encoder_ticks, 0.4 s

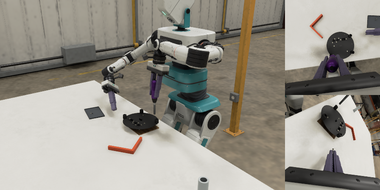R joints 24 55 -40 106 -89 53 -102, 449 -140 56, 22 72 -66, 74 33 59, 2. L joints 101 35 -89 135 -89 91 -78, 326 108 204, 17 1 -99, 5 -100 0, 33. Torso joints 348. Base. Camera 1081 1237 751, -48 -79 -38, -85 52 -2
2316,2669,1594,3256,1033,2646,885,2,3195,2451,1030,3579,1040,3081,1160,33,348,0,0,2048

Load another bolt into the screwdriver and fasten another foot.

2095,2678,1696,3280,1298,2512,901,0,3209,2263,1038,3415,1055,3084,1185,23,349,0,0,2048
